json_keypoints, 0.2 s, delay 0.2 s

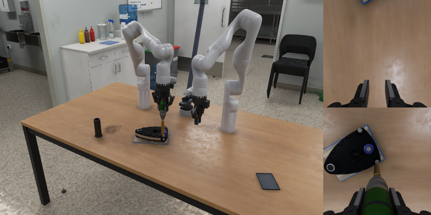R 427 69 234, 0 0 -100, 1 100 0, 35. L 380 260 191, 0 0 -100, -100 0 0, 24. Camera 1561 783 844, -77 -49 -42, -54 84 0
{"right": {"points": [426.7, 69.6, 354.2, 426.9, 41.7, 234.3, 427.3, 96.8, 234.1]}, "left": {"points": [380.1, 260.0, 310.9, 357.9, 259.8, 191.0, 401.7, 259.8, 190.8]}}

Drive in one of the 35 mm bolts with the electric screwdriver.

{"right": {"points": [416.4, 69.4, 344.8, 417.1, 59.1, 224.8, 417.1, 79.3, 224.8]}, "left": {"points": [380.2, 259.9, 311.0, 357.9, 259.7, 191.1, 401.7, 259.7, 190.9]}}
